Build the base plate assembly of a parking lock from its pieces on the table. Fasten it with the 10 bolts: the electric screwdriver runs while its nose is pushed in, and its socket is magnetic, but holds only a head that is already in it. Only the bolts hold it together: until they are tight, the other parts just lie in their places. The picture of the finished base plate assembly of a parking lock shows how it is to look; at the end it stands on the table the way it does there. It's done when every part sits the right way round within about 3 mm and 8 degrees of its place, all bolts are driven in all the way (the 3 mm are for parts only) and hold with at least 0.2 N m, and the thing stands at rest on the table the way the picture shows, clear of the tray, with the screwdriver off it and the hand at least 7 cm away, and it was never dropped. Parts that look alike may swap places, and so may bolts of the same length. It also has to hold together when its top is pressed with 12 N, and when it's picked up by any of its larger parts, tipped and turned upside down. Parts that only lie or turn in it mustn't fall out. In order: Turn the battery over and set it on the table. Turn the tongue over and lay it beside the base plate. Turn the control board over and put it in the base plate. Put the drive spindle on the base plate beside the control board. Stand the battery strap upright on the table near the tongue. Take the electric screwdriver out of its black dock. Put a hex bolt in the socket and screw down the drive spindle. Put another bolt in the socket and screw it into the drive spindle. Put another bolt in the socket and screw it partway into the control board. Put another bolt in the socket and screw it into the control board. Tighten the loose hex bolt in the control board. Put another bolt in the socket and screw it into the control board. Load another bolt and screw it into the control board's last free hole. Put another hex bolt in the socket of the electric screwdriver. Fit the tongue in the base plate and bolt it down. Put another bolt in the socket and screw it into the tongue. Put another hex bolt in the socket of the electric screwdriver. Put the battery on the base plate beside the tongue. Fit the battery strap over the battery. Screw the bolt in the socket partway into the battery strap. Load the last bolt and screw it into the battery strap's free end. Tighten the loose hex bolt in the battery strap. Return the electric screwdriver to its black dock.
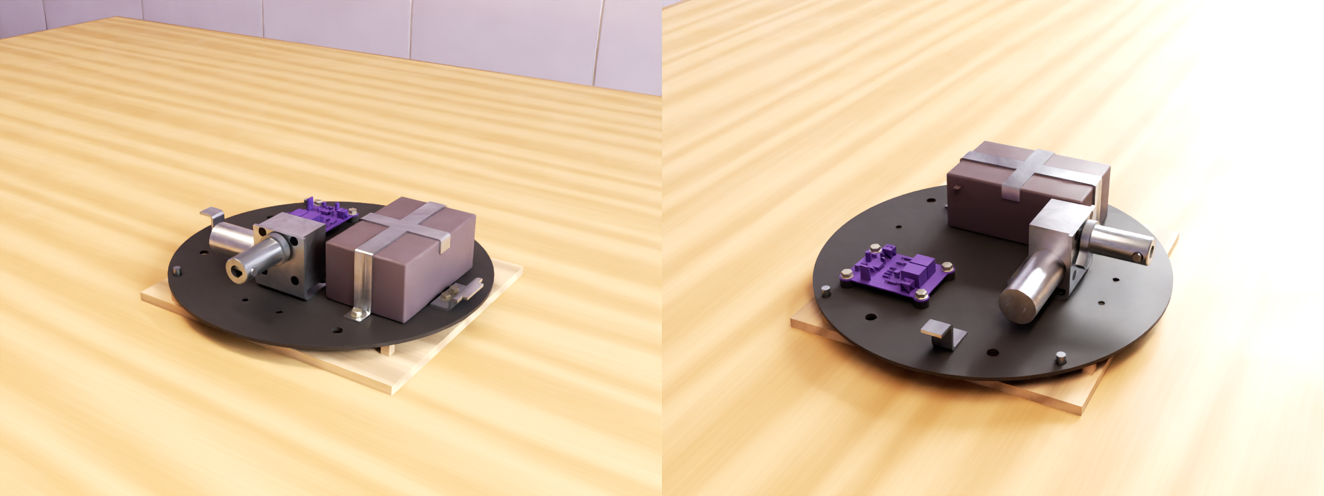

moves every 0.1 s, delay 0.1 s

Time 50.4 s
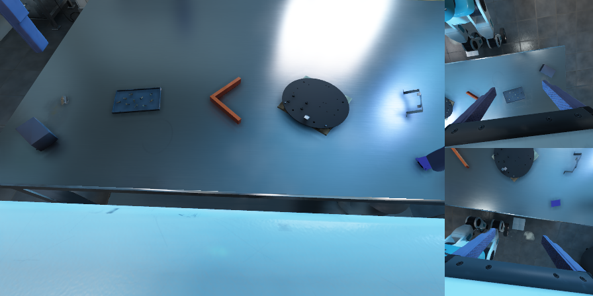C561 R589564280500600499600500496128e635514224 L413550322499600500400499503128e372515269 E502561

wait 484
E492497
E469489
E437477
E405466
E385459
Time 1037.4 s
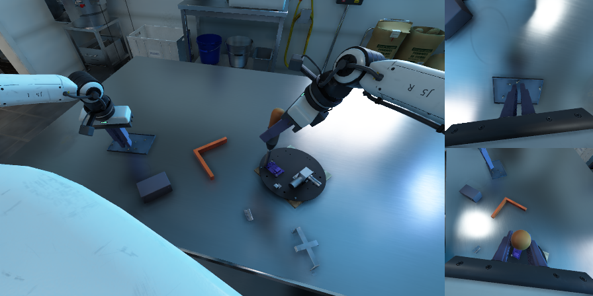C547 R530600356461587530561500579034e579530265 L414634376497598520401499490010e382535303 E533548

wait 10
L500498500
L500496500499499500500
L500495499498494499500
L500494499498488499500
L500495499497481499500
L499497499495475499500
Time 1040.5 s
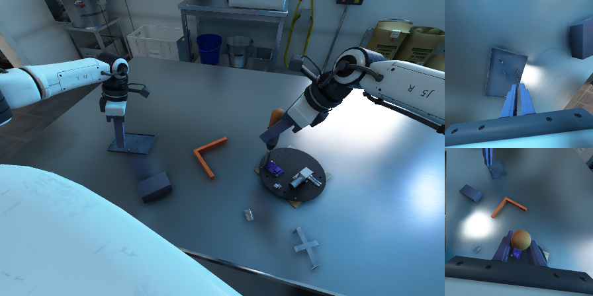C547 R530600356461587530561500579034e579530265 L411631374480595477540487409010e400548320 E533548

L499500498500473511500
L498501498500475510500
L498503498500480508500
L499504499501487506500
L500504499501493504500
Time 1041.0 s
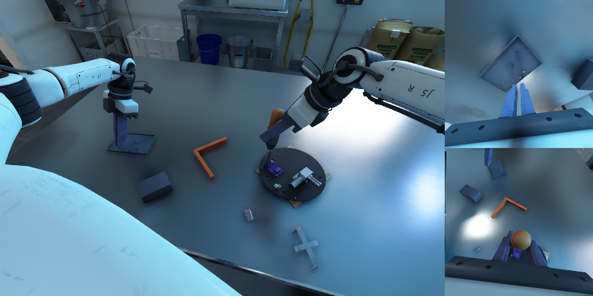C547 R530600356461587530561500579034e579530265 L410631373477592467576496436010e407551324 E533548

L499502499500497502500
hold
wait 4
L500500500
hold
hold
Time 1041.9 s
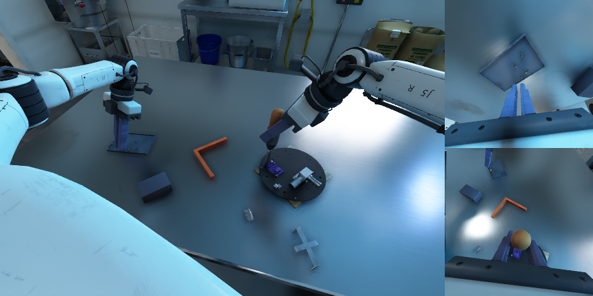C547 R530600356461587530561500579034e579530265 L410633373476591466581499441010e408551325 E533548

hold
L500500500
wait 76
L500499500
L499497500500499500500
L499496499500495500500
L500495497501489500500
L502496495501483500500
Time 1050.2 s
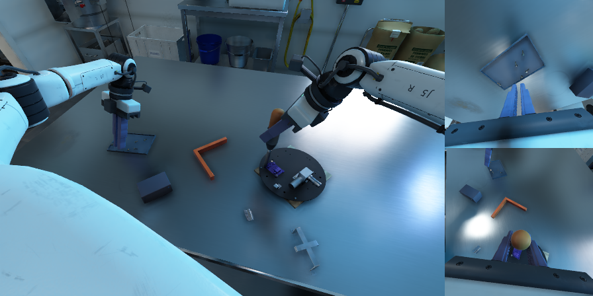C547 R530600356461587530561500579034e579530265 L410631372479591465585500448010e408551325 E533547

L502498494500478500500
L503501494500477500500
L503503494500479500500
L502505496500483500500
L501506498500490500500
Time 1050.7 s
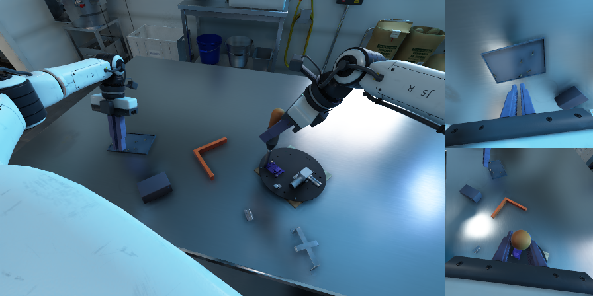C547 R530600356461587530561500579034e579530265 L411632370493591460598500482010e407551324 E533548

L501505499499495500500
hold
L500500500
hold
hold
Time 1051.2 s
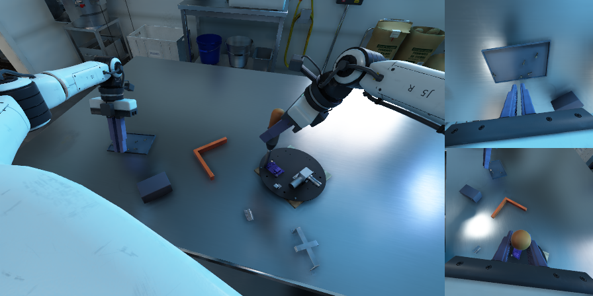C547 R530600356461587530561500579034e579530265 L411633369496591458599500489010e408553324 E533547

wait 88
L500502500
L500505500
L500507500
L501507500
L501504502
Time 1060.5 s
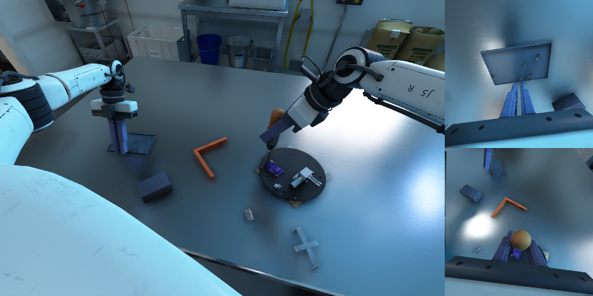C547 R530600356461587530561500579034e579530265 L411636369496591458599499489010e409553325 E533547

L501502505
L502501508501500500500
L503501511
L503502512
L501500508
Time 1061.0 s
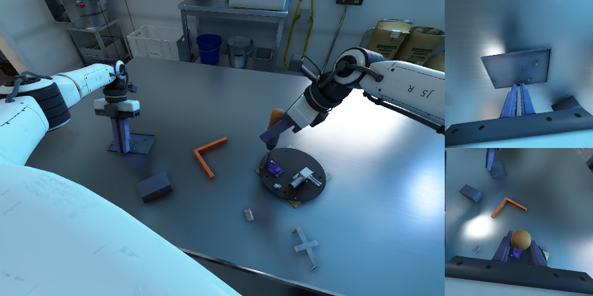C547 R530600356461587530561500579034e579530265 L412637373496591458599500489010e417555328 E533548

L501499507
L500499506
L500497503
L500493500501502500500
L499492499502509499500
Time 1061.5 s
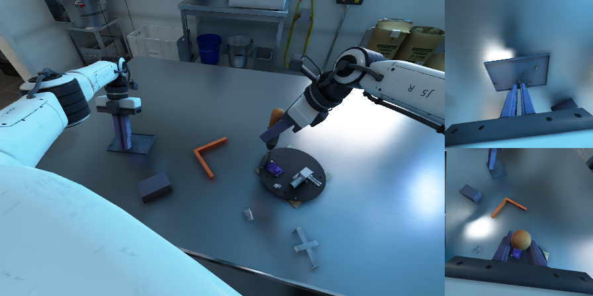C547 R530600356461587530561500579034e579530265 L412635375496591459599500489010e423555330 E533548

L499494500504517498500
L500495501505523497500
L500496501505527497500
L499497501504529497500
L500497502503529498500
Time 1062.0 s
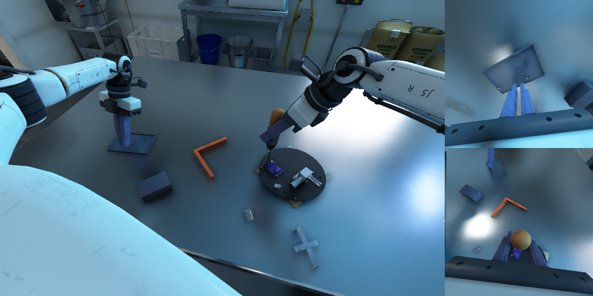C547 R530600356461587530561500579034e579530265 L413632376485594470587499450010e408551324 E533548

L500497502503523499500
L500498500502515500500
L500499500500507500500
hold
L500499500500500500500
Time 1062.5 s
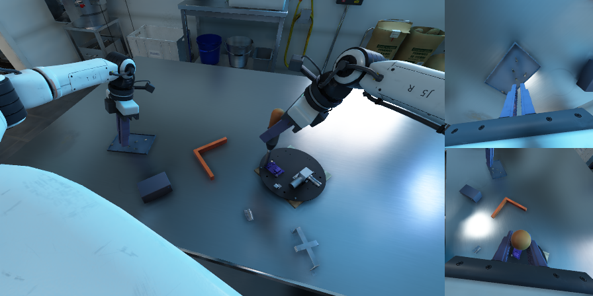C547 R530600356461587530561500579034e579530265 L413631376477595479567500426010e402549321 E533547

hold
hold
hold
hold
hold
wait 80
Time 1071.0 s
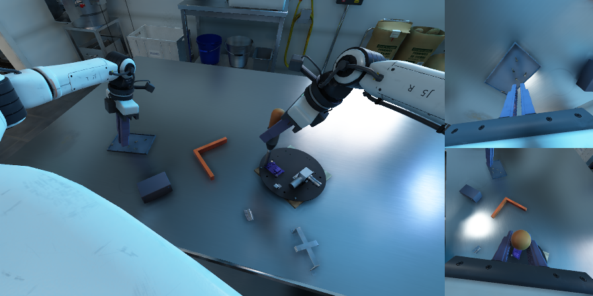C547 R530600356461587530561500579034e579530265 L413631376477595480567500426010e401549321 E533548

hold
L500500500
R500501499 L500502500501495499500
R500503499 L500505500502490499500
R500505499 L500507499502483498500
R501507499 L501509500502478497500
R501507499 L501510500502481498500
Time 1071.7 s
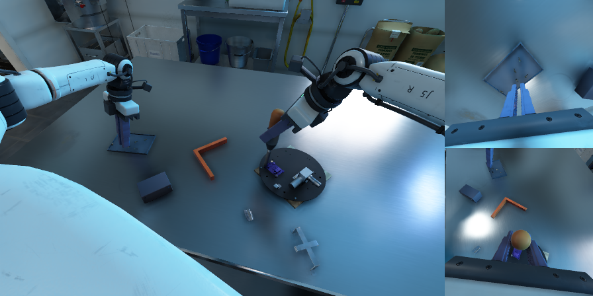C547 R530601356461587530561500579034e580531265 L413634376484596478581500441010e402550321 E533547

L501509500502487499500
R500505500 L500507501501493500500
L499505500500498500497
R500506500
hold
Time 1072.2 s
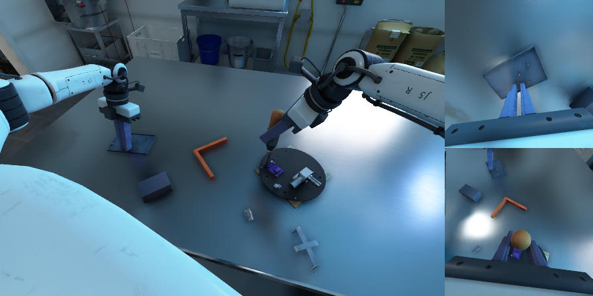C547 R530601356461587530561500579034e579531265 L413638376489597478590500456010e402551321 E533548

hold
hold
L500500501500500500497
R500500500 L500500500
L500502500
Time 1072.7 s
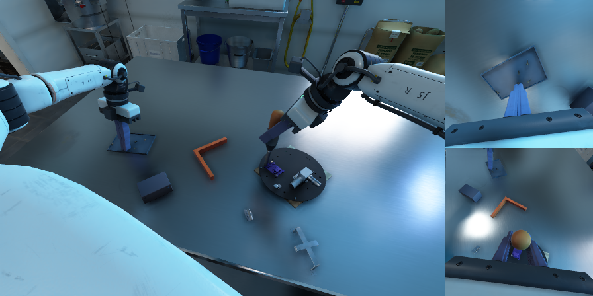C547 R530601356461587530561500579034e579531265 L413637376489597478589500455000e402551321 E533548

R500502500
L500501500
hold
hold
L500501500500500500509
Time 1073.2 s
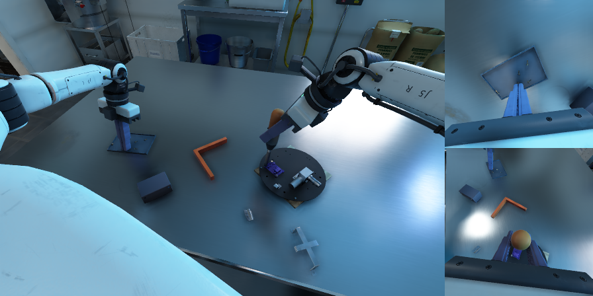C547 R530601356461587530561500579034e579531265 L413637376489597478589500455002e401551321 E533548

L500501500500500500509
hold
hold
R500503500
R500505500 L500501500500500500509
R500507500 L500501500500500500509
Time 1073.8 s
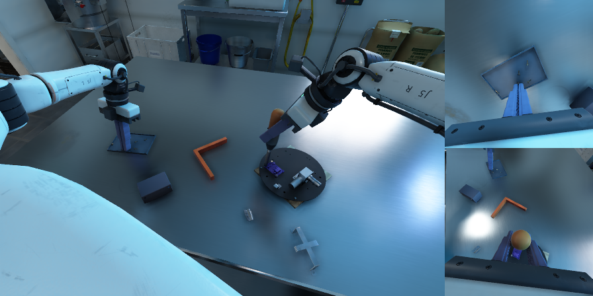C547 R530601356461587530561500579034e579531265 L413637376489597478589500455002e401551321 E533548

R500509500 L500501500500500500509
R500509500 L500501500499500500509
R500509500 L500500500499500500509
L500495501
L500490502
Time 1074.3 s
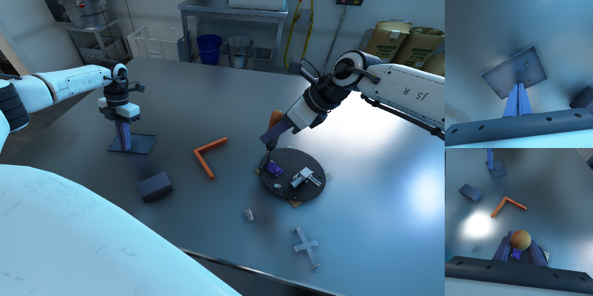C547 R530602357461587530561501579034e579532266 L413637376489597477589499455003e402551321 E533547

L501488501500500500509
L501490501
L500494501
hold
hold
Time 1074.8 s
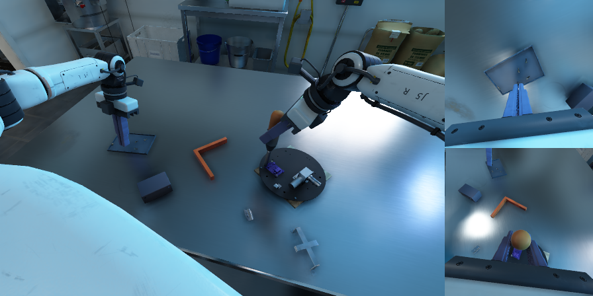C547 R530602357461587530561501579034e579532266 L413632377489597478589500455003e401549321 E533547

hold
hold
hold
hold
hold
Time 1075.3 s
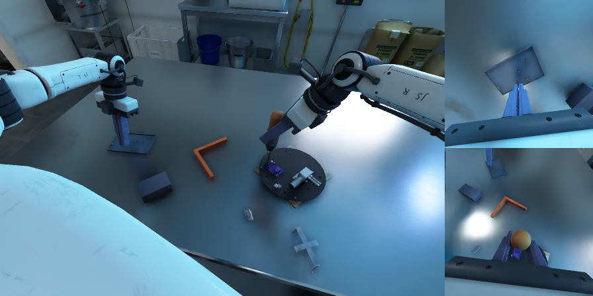C547 R530602357461587530561501579034e579532266 L413632377489597478589500455003e401549321 E533548

hold
hold
hold
hold
hold
